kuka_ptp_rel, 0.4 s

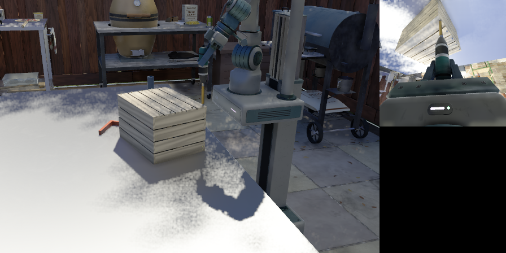R joints -28 -1 28 122 -41 54 93, 377 263 365, 55 -13 -83, 24 97 1, 34. Torso joints 525. Base. Camera 855 1555 662, -30 -88 -37, -95 31 2

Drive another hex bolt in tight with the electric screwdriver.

PTP_REL {A1 -0.08, A2 0.86, A3 0.13, A4 1.03, A5 -1.32, A6 -1.08, A7 1.82}
GRIP(0.1)
